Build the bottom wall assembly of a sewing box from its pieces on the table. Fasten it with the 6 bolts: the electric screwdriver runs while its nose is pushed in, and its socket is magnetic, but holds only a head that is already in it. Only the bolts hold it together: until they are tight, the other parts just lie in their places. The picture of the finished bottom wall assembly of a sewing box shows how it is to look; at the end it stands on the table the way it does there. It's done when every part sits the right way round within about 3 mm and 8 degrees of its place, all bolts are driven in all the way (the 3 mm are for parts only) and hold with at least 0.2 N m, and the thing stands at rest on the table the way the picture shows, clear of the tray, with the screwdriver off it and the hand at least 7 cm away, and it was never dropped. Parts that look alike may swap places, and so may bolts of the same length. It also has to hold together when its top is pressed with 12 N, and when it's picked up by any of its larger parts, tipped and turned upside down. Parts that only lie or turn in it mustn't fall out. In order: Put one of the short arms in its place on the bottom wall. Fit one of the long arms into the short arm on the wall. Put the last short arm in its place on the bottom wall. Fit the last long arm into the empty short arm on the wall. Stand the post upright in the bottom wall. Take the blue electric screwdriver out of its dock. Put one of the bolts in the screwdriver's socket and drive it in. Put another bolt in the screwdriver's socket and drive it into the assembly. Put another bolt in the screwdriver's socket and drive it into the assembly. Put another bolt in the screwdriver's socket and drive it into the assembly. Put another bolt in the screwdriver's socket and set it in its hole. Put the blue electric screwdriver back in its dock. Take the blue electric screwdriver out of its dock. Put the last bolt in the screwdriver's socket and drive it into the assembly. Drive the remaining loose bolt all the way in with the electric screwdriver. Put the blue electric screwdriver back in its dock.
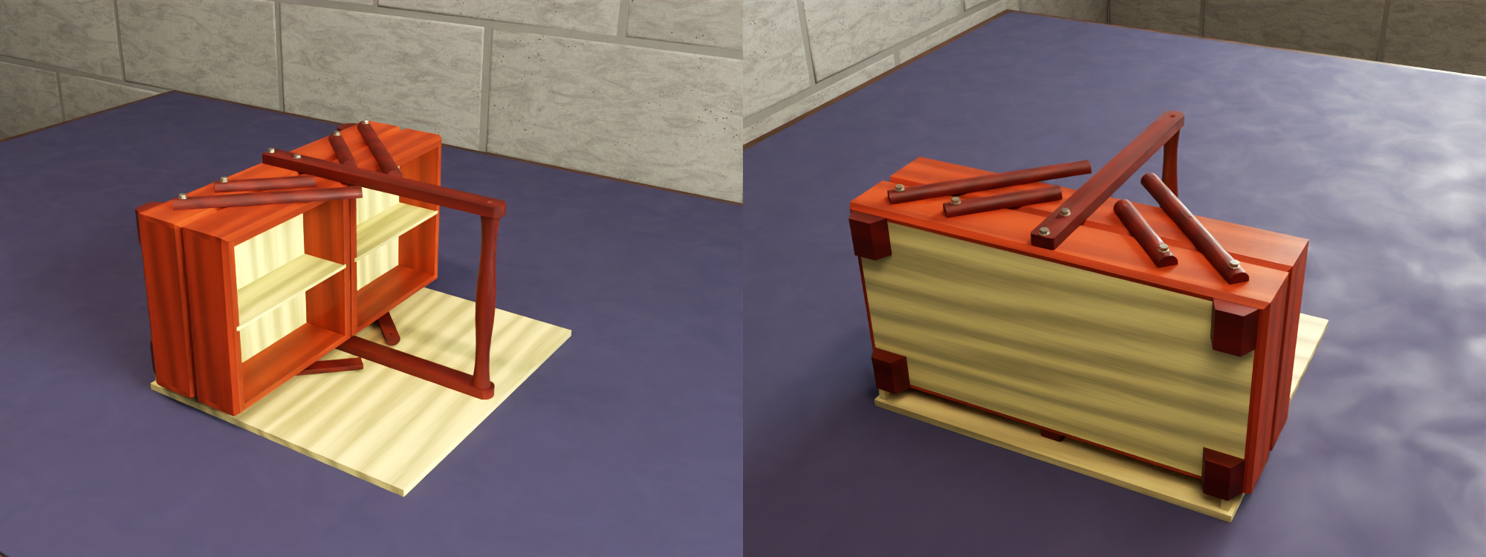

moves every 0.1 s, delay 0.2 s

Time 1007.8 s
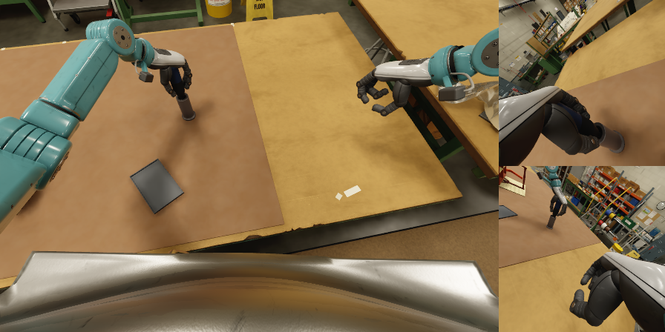C562 R568597342489599492443500582005t518533606i518562608m506543574e622564266 L446619382500600501435501424032t516485624i524438625m506438625e411575296

Lt499511499i500489500
Lt499507500
hold
Lt499500500
Lt500498500
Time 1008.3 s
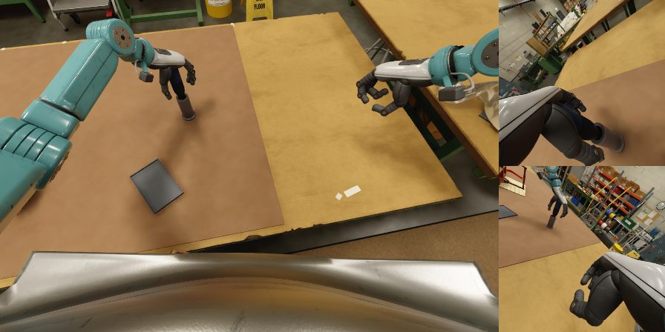C562 R568597342489599492443500582005t518533606i518562608m506543574e622564266 L446619382500600501435501424072t515503624i524416625m506416625e411575296

Lt500496500
Lt500496500
Lt500496500
hold
Lt500498501
Lt500498501
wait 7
Lt500499499
hold
hold
Lt500501500
hold
L499500501
L499492501
L499481500
L500465500
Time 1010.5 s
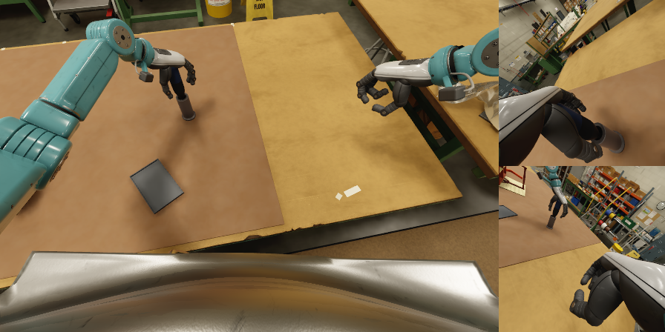C562 R568597342489599492443500582005t518533606i518562608m506543574e622564266 L446619382500600501435501424065t515496624i524416625m506416625e411574296

L500454501
L500449501t500498500
L500451500t500497500
L500461500t500496500
L500472500t500496500
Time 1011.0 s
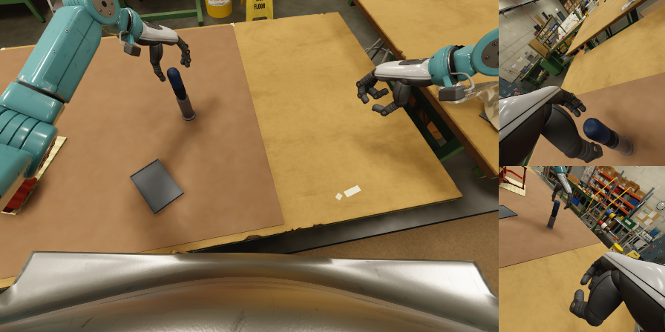C562 R568597342489599492443500582005t518533606i518562608m506543574e622564265 L446598382500600502435501424064t515495624i524416625m506416625e408566299

L500486500
L500495500
hold
hold
hold
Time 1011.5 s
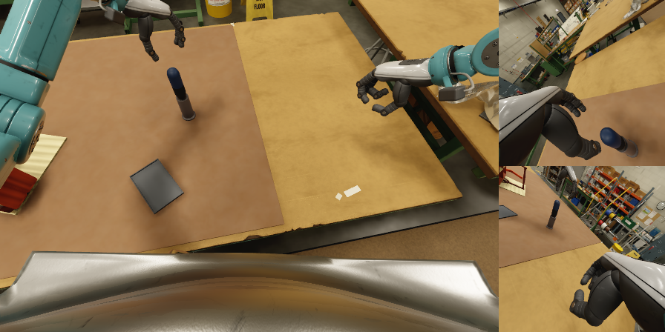C562 R568597342489599492443500582005t518533606i518562608m506543574e622564265 L446588382500600501435501424060t515491624i524416625m506416625e408563300

hold
hold
hold
hold
hold
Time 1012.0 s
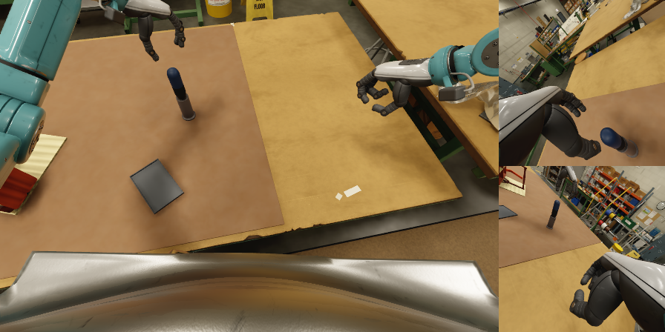C562 R568597342489599492443500582005t518533606i518562608m506543574e622564265 L446588382500600501435501424060t515491624i524416625m506416625e408563300

hold
hold
hold
hold
hold
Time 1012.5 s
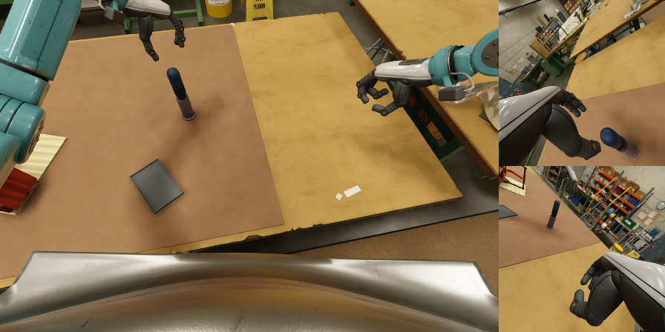C562 R568597342489599492443500582005t518533606i518562608m506543574e622564265 L446588382500600501435501424060t515491624i524416625m506416625e408563300

done
